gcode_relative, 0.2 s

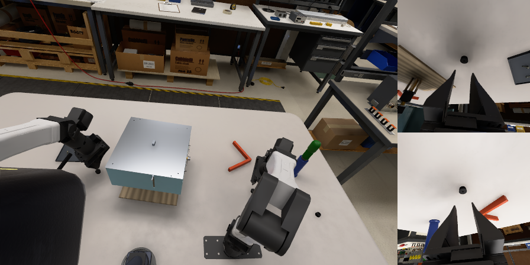R 267 -423 819, 39 -14 -91, 34 94 0, 34. L 337 227 815, 28 -28 -92, 70 71 -1, 34. Camera -126 -86 1497, 70 -11 -71, -4 -99 12

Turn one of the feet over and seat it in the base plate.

T1 G91 G1 X-0.1 Y0.0 Z-2.5 A-0.2 B-0.1 C0.1 S34.1
T2 G91 G1 X0.0 Y0.0 Z0.0 A0.0 B0.0 C0.0 S34.3
